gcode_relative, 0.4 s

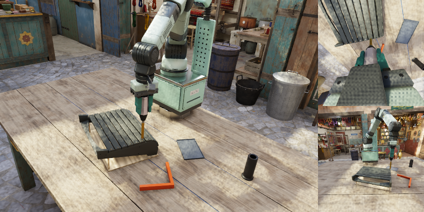R 441 213 255, -1 -3 -100, -96 27 0, 34. Camera 998 838 713, -63 -62 -47, -71 70 5

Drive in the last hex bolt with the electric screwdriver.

G91 G1 X0.1 Y0.1 Z-7.3 A0.0 B0.0 C0.0 S0.0
